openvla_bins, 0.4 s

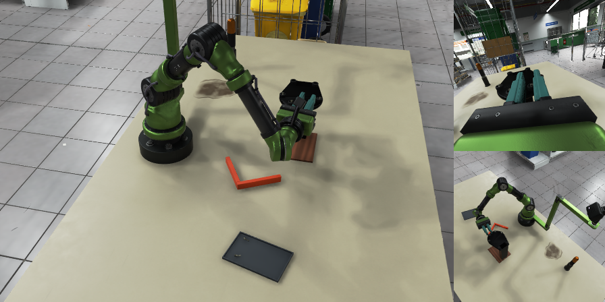R 222 -143 1287, 42 -63 66, 91 25 -33, 20. Camera 898, -1 -79 -61

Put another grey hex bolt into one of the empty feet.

106 135 100 87 95 121 54
